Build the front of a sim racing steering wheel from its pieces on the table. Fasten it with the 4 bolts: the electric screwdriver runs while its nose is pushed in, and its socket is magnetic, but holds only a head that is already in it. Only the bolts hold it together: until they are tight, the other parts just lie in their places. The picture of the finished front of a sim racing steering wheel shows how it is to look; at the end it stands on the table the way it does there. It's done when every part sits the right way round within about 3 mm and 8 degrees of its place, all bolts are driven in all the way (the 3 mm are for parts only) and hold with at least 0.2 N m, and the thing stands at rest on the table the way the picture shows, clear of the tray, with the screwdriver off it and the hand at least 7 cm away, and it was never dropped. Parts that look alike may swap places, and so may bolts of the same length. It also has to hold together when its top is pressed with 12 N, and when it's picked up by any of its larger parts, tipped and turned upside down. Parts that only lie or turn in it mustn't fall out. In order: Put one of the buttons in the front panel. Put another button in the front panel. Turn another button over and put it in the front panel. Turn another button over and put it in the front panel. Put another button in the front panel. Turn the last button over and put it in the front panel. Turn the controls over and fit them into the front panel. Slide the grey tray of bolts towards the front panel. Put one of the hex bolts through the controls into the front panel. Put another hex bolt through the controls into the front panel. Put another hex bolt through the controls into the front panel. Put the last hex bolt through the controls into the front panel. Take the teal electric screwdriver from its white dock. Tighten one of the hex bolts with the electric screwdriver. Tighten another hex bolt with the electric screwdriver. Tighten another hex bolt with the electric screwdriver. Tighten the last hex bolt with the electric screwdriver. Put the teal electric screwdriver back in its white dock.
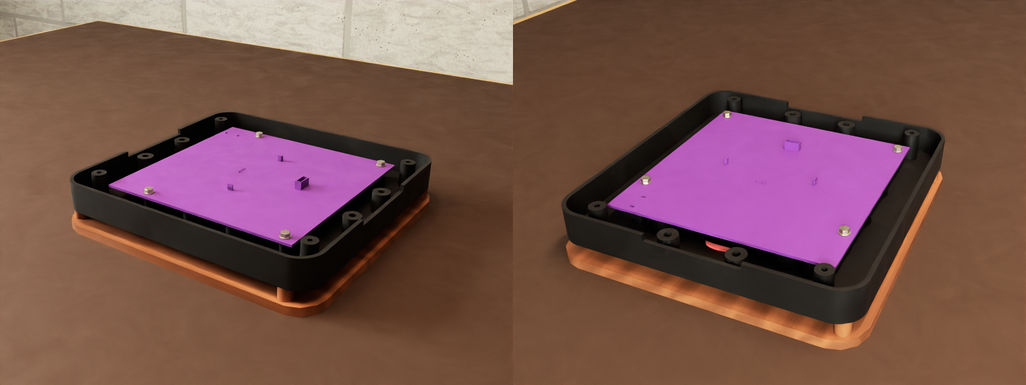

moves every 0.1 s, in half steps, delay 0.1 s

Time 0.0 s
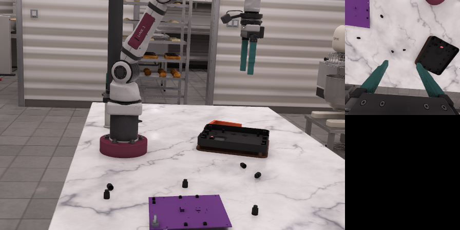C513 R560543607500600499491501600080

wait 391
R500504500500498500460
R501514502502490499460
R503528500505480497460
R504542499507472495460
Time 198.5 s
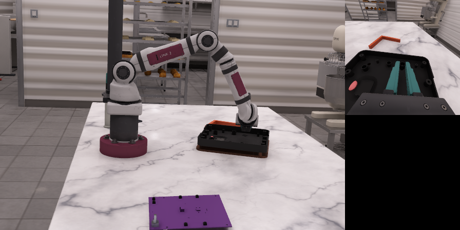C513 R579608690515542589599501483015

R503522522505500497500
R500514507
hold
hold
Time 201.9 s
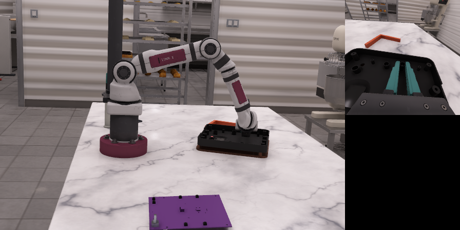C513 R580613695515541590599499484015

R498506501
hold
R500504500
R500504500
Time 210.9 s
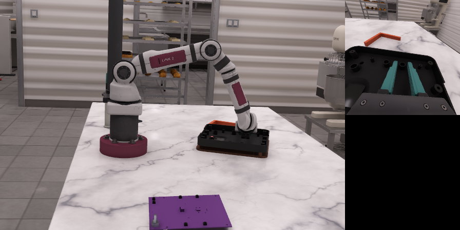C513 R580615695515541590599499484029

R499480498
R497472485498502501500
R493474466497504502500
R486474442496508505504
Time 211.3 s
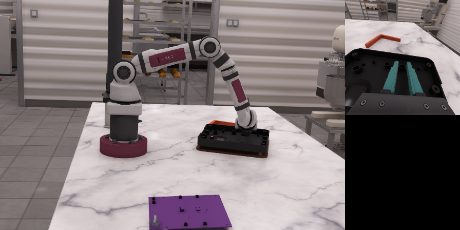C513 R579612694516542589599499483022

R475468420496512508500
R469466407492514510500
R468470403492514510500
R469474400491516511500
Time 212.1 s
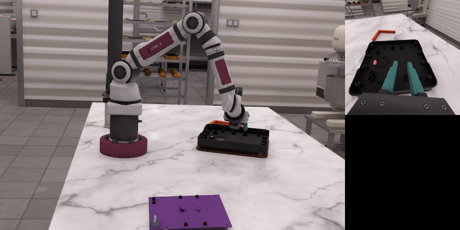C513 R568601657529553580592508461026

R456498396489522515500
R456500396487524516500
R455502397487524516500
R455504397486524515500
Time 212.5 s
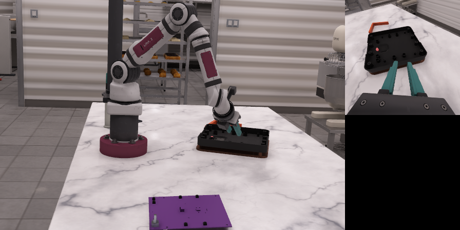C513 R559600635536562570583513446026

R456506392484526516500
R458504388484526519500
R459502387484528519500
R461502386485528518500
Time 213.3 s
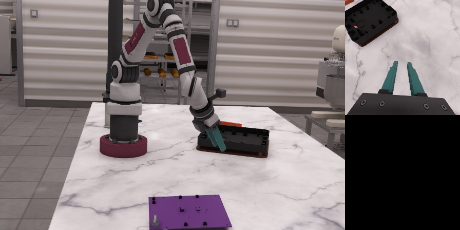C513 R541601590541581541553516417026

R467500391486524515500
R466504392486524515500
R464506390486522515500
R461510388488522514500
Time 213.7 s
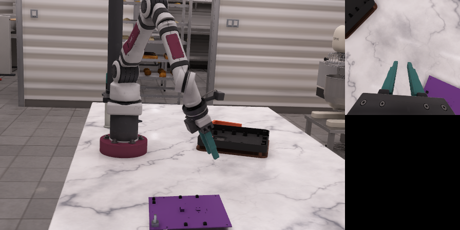C513 R534600567538589527536513408026

R459514390488522511500
R458520392488520511500
R457524393488518511500
R454528396488518511500
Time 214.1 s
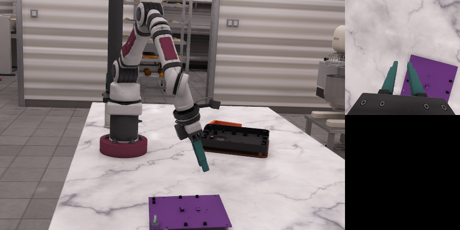C513 R525603544533593516521509403026

R453532401488516511500
R455536412490514510500
R461540427491512509500
R473538448493510505500
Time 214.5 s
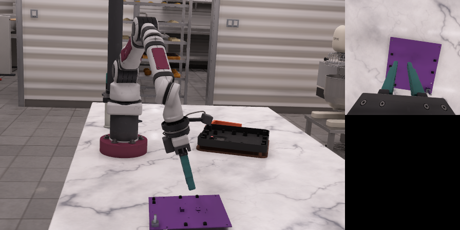C513 R515609525527596507510504401026

R488530472
R494518487
R497508495
hold
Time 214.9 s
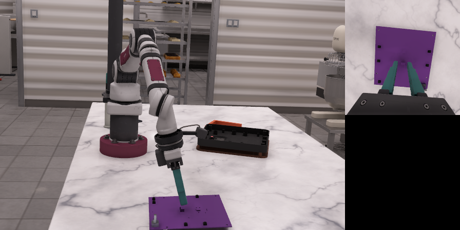C513 R512615518526597503506502400026

hold
hold
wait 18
R500502500
R502510499
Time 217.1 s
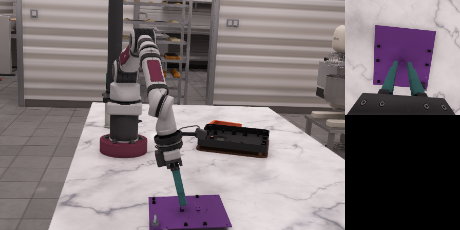C513 R511616518526597503506501400026

R502518499
R502520499497502500500
R499518498
R500514500
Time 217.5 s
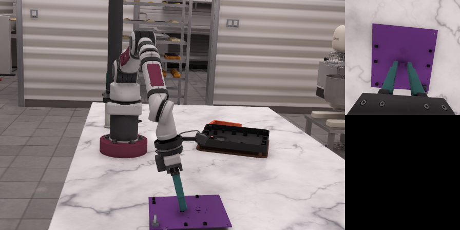C513 R512619517526597502505500400026

R500510500500500500480
hold
hold
hold
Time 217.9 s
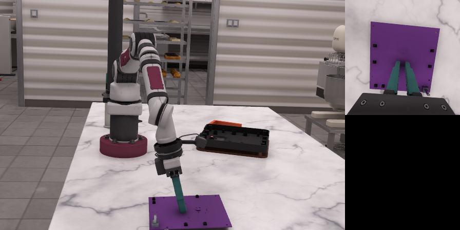C513 R512621517526597502505500400013

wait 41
R500492500
R500480500
R509478513500496500500
R523486533500492500500
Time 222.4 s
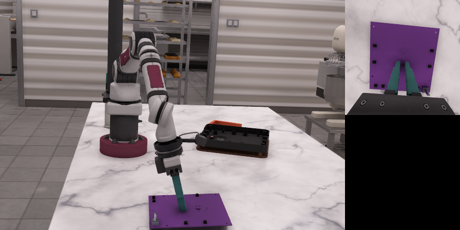C513 R512619517526597502505500400013

R538494557500486500500
R551494576500482500500
R558492589501480502500
R560490595503476500500
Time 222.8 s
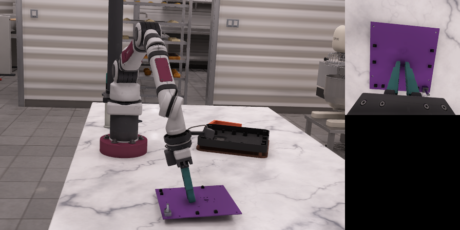C513 R519617528526597503514499401013

R557488599503474500500
R555488598500474500500
R552486598500476500500
R549486598503474500500
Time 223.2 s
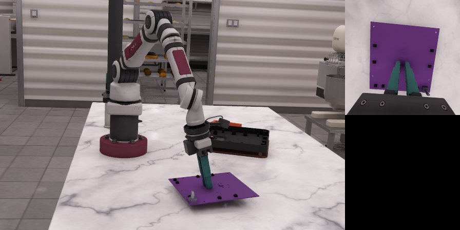C513 R531615548524597506531499405013

R550486595503472500500
R551488594501472502500
R551488594500472500500
R550488595502470499500
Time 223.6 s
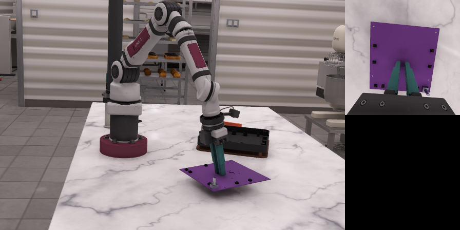C513 R542613567521597510548499412013

R551488596502468499500
R550488599501468502500
R552488598501468502500
R552488595500470500500
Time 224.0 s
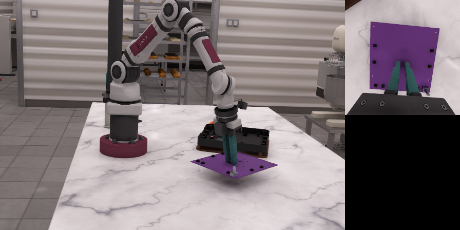C513 R552610587517597514566499425013

R551488594502470499500
R550488592502470499500
R551488594501470502500
R551488594501472502500
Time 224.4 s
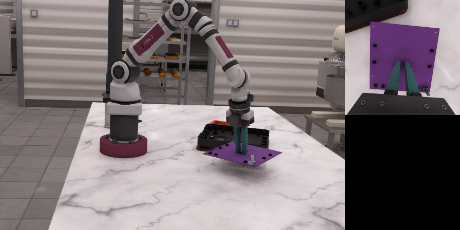C513 R563608606513598517581499441013

R550488595502472499500
R550488595502472499500
R552488595500474500500
R556488597500474500500
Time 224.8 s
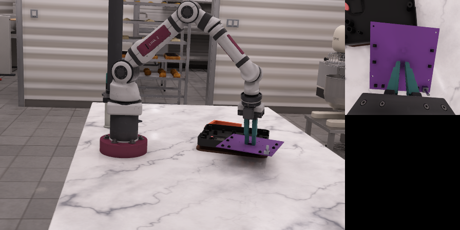C513 R573606626509598518591500459013

R549492588502478499500
R537500567502482499500
R522508541502490499500
R511512519
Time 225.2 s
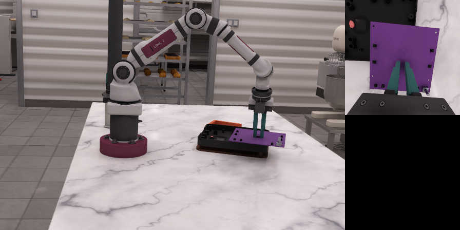C513 R582604643505598519596501474013

R505510504
hold
R500500500
hold
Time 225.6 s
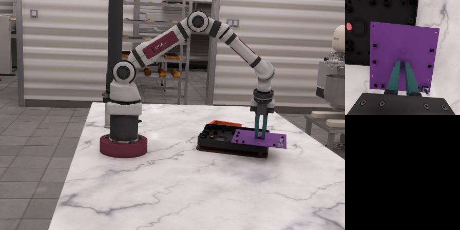C513 R584606645505598519597500475013

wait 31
R500502500
R500508500500498500500
R499514498
R499516498
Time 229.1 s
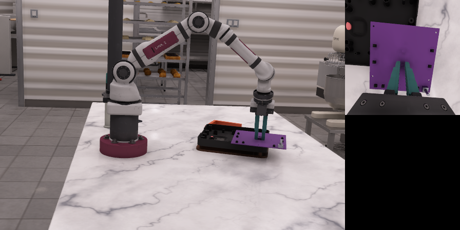C513 R584608645505598519597500476013

R500514500502500499500
R500508500
R500504500
hold
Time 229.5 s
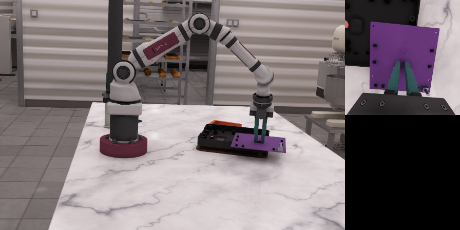C513 R584610645505598520597500476013

hold
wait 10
R500500500500500500515
R500500500500500500510
hold
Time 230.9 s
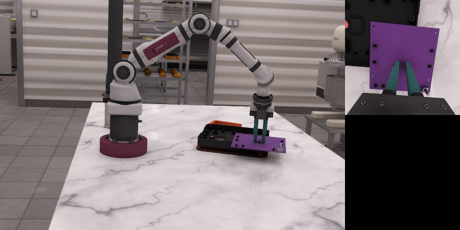C513 R584610645505598520597500476024

hold
hold
hold
R500494500
R500480500
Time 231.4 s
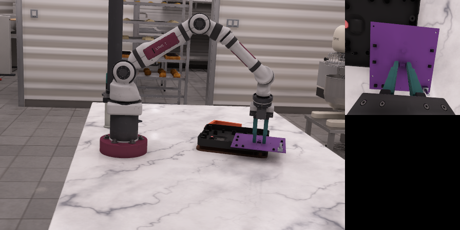C513 R584610645505598520597500476023

R499472498502502503500
R498474494507506507500
R496480488515512511500
R496480483520516515500
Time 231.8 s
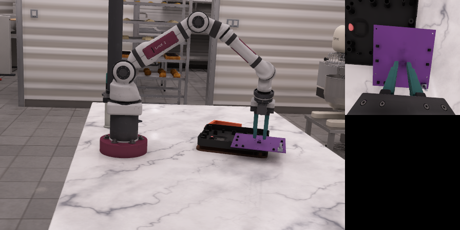C513 R584606645503597522597503474023

R495480482523520518500
R495484482524520520500
R497488482525520519500
R497494482525520519500
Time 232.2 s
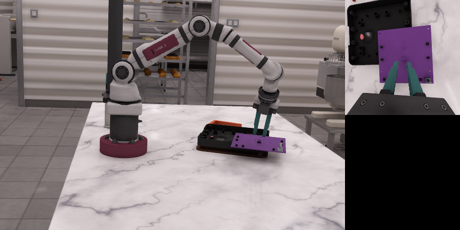C513 R582602641496593537591519463023

R496498483527522520493
R495500482527522520500
R495500482525522519500
R496502481525522519500
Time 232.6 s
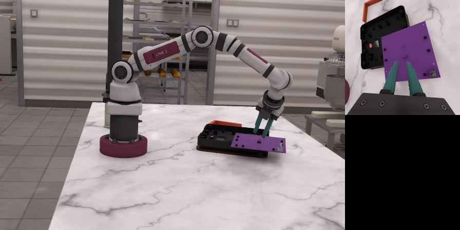C513 R582601637490583555580539455017

R496502481525520519500
R496500481525520519500
R495498482524520520500
R495498482524522520500
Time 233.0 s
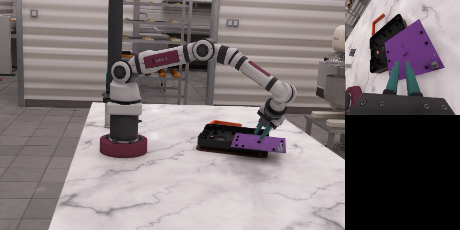C513 R581601633489570571567558453016

R495500482525522519500
R497500482525520519500
R497498482525520519500
R497498482525520519500
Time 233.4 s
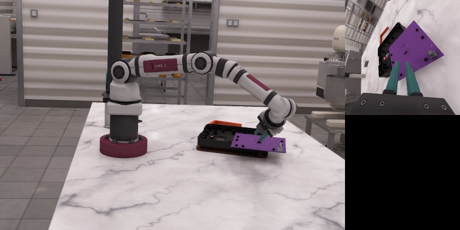C513 R580600630492555583550574456016

R497498482525522519500
R497500482525522519500
R496500483527522520500
R496502483527520520500
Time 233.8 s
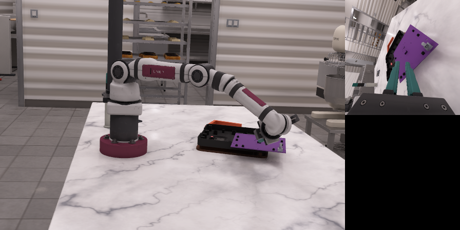C513 R579600626500538593533587464016

R496506481525520519500
R498514480525522519500
R498526480525522519500
R496536481527520520500
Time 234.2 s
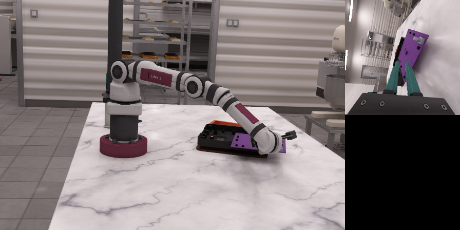C513 R578601622510521597515596478016

R495540486523518518500
R499536496518516515500
R502528503511512509500
R502516510
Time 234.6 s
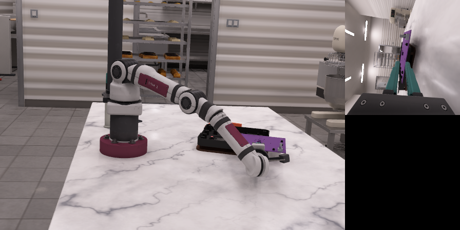C513 R578609619521506598501600493016

R502506510
hold
hold
hold
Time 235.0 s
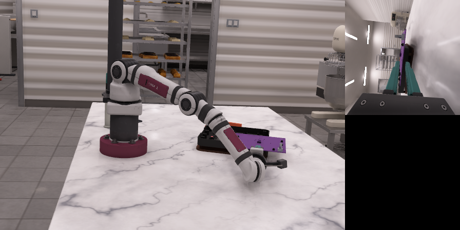C513 R578611621524505597499600496016

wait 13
R502500510
R505500521
R507500531
R508500536
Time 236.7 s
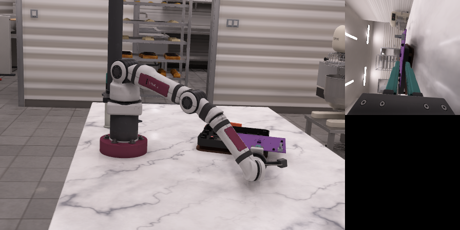C513 R579611623524504597499600496016

R506500533501498502500
R505500521501498502484
R502500510
hold
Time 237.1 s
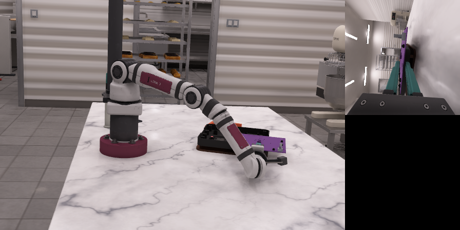C513 R580611629523504597499600496016

hold
hold
hold
hold
